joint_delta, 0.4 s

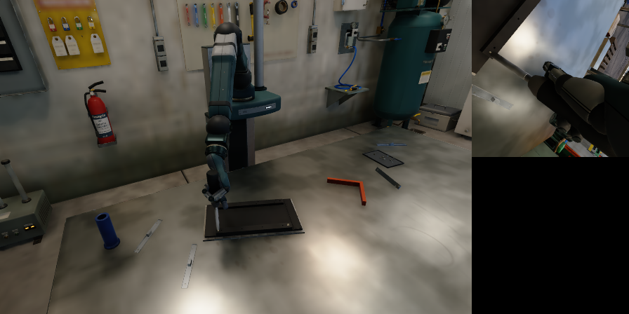R joints 33 50 88 -9 -90, 651 -418 165, 20 -85 -49, 83 42 -38, 0, tips 67 96 77, 21 34 74, 5 34 71. Torso joints 645. Base. Camera 1212 -543 600, -81 35 -47, 42 91 -5

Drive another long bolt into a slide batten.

R500503504491500500t497500502i500502491m500503490 B500500500
